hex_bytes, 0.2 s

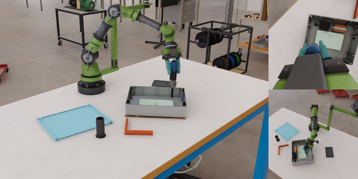R 212 607 1682, 12 88 -45, -97 0 -26, 41. Camera 803, 0 39 92, 100 0 0

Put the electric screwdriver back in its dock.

8107F87E3800800800A97
